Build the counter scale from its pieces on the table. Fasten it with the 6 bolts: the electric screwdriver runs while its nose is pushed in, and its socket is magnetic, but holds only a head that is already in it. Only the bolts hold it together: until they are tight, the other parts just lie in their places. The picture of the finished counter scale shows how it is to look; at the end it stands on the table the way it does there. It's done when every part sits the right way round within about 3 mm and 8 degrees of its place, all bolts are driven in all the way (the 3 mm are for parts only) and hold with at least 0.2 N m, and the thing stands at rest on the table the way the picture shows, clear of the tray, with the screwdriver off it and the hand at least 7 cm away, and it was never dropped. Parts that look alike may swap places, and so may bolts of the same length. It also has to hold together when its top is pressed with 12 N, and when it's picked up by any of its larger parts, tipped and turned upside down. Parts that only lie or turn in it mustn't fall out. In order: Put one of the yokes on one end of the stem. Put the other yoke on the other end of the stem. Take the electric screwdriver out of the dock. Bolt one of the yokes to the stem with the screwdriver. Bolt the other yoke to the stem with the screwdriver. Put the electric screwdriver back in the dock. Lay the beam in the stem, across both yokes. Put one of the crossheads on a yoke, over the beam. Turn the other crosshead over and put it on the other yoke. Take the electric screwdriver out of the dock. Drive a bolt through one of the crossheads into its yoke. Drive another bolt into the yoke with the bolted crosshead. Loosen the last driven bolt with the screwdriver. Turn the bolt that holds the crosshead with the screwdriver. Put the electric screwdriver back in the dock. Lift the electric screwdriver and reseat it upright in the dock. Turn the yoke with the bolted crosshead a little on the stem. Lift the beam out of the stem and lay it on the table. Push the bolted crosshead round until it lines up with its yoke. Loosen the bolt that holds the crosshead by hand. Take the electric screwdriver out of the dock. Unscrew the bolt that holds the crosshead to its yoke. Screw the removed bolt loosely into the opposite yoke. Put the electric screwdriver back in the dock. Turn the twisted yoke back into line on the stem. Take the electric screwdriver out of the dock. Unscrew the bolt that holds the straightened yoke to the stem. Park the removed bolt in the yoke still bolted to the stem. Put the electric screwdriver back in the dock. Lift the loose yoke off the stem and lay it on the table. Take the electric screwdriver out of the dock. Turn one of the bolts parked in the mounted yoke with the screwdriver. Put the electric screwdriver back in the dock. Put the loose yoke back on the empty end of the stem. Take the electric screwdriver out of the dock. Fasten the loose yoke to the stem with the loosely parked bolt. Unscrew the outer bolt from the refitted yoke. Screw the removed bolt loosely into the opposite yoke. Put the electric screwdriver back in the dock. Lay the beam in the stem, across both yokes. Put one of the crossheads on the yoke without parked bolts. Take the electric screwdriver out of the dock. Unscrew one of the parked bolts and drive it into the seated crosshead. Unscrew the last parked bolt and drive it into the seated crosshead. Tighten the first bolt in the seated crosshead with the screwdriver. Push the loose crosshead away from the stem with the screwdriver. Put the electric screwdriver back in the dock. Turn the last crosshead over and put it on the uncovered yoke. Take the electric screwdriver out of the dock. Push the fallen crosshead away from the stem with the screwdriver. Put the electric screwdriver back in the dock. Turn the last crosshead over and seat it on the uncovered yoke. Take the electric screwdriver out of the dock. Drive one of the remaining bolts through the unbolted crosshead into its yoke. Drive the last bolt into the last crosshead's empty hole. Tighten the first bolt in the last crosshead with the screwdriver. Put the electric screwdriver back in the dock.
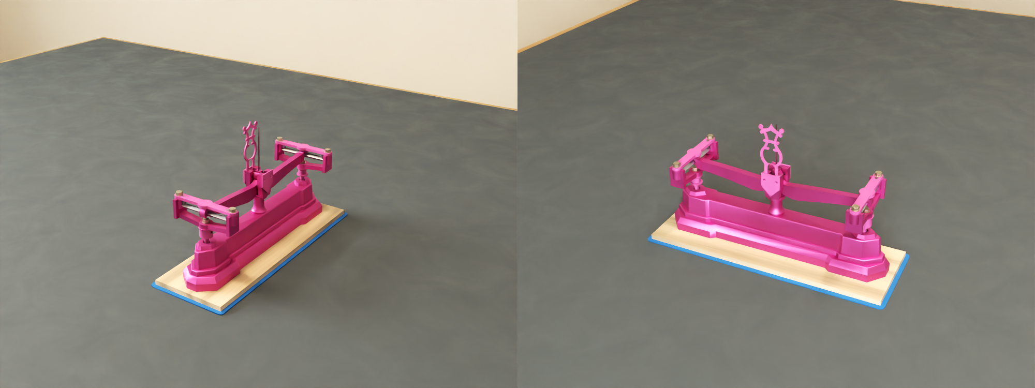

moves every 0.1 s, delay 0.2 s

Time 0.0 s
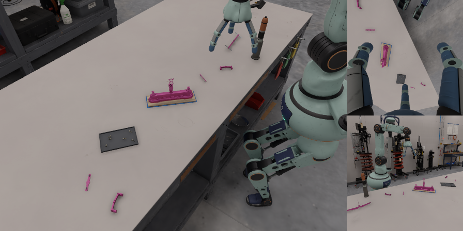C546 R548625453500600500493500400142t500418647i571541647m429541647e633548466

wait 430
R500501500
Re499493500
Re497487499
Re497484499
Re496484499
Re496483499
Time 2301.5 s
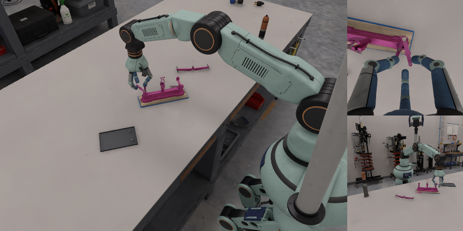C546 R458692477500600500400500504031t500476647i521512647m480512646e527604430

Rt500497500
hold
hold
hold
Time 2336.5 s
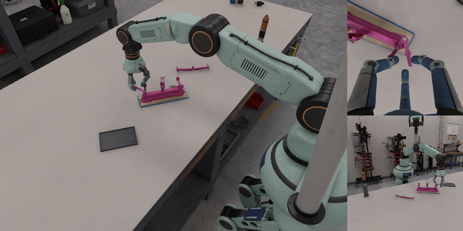C546 R456692475500600500402500481032t500476646i521512646m480512646e526606429

hold
R500500501500501500500
R501500501
R501500500500501500500
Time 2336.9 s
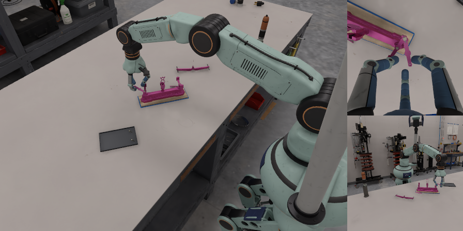C546 R456692475500600500402500481032t500476646i521512646m480512646e526606429

hold
R500500500500501500500
hold
hold
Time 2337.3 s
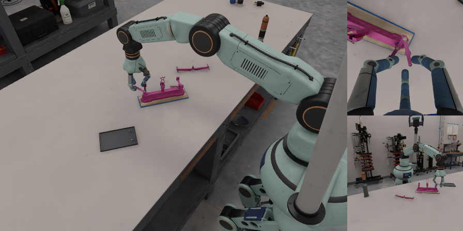C546 R456692475500600500402500482032t500476646i521512647m480512646e526606429

hold
hold
hold
hold
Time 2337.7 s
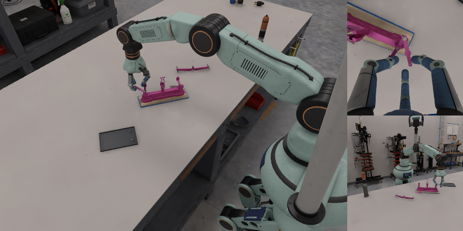C546 R456692475500600500401500483032t500476646i521512647m480512646e526606429

hold
hold
hold
hold
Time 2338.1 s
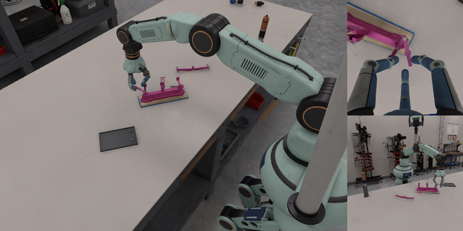C546 R456692475500600500401500483032t500476646i521512647m480512646e526606429

hold
hold
hold
hold
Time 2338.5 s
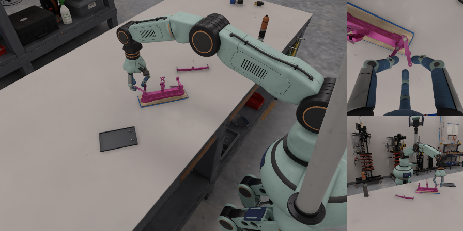C546 R456692475500600500401500483032t500476646i521512647m480512646e526606429

hold
hold
hold
hold
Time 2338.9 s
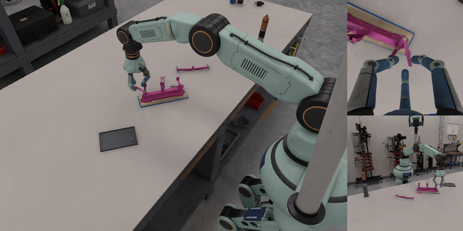C546 R456692475500600500401500483032t500476646i521512647m480512646e526606429

hold
hold
R501500500500501500500
hold
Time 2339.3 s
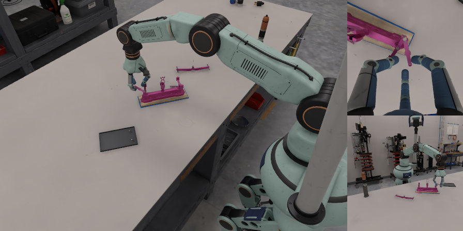C546 R456692475500600500401500483032t500476646i521512647m480512646e526606429

R501500501500501500500
hold
hold
hold
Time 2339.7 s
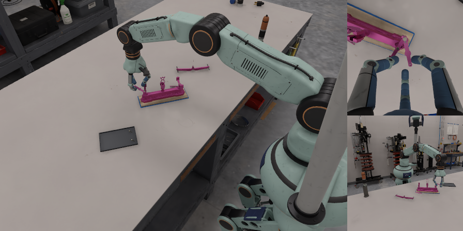C546 R456692476500600500401500484032t500476646i521512647m480512646e526605429

hold
hold
hold
hold
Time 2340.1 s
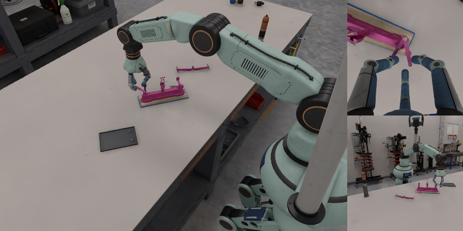C546 R456692476500600500401500485032t500476646i521512647m480512646e526605429

hold
hold
hold
hold
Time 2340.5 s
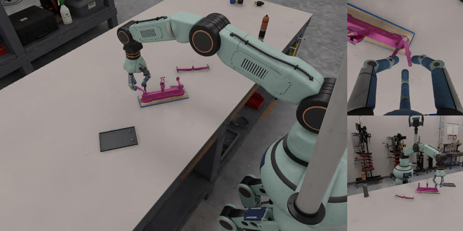C546 R456692476500600500401500485032t500476646i521512647m480512646e526605429

hold
hold
hold
hold
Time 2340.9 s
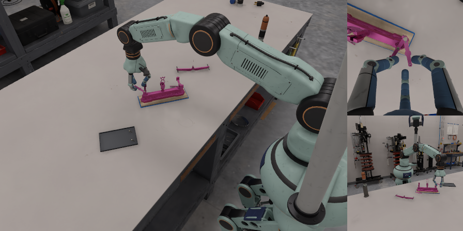C546 R456692476500600500401500485032t500476646i521512647m480512646e526605429

hold
hold
hold
hold
